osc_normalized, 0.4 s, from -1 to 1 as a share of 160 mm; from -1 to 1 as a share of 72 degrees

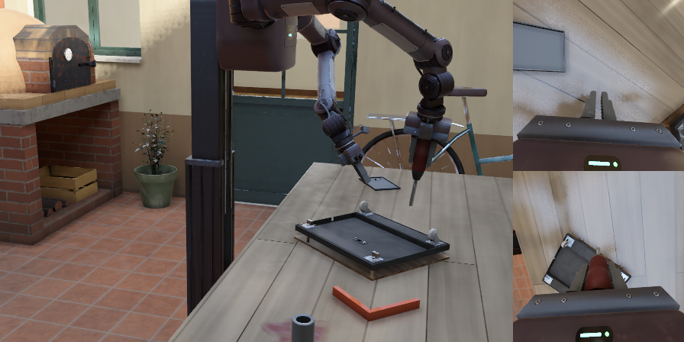R 523 -137 988, -11 20 -97, 99 -8 -13, 35. L 355 227 820, 56 -8 -82, 34 -88 32, 9. Base. Camera 518 -1747 1367, -26 93 -26, 96 27 1

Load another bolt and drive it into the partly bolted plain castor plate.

[0.305, -0.444, 0.046, -0.114, -0.031, -0.244, 0.99, 0.060, 0.472, -0.024, -0.131, 0.166, 0.470, 0.83, 0.000, 0.000, 0.000]
